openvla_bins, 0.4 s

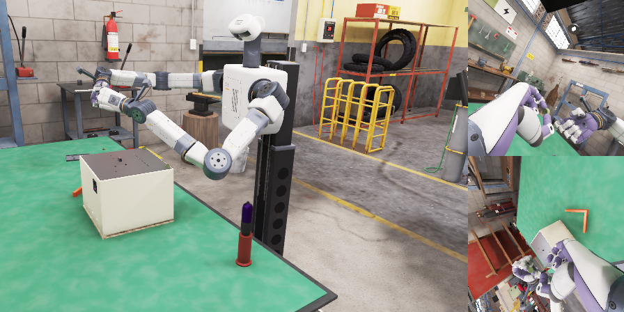R -530 -252 1503, 54 6 -84, -29 95 -12, 13, tips 17 27 106, 17 67 108, 6 44 74, -10 40 66, -21 39 60. L -495 -232 1433, -51 -13 85, 79 33 52, 4, tips 17 -33 106, 18 -59 108, 6 -45 64, -10 -42 57, -22 -41 52. Base. Camera 655, 5 -94 -32

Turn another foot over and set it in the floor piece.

128 128 128 128 128 128 37 128 128 128 128 128 128 128 128 128 128 128 128 128 128 128 124 161 107 77 142 115 2 128 128 128 128 128 128 128 128 128 128 128 128 128 128 128 128 128 128
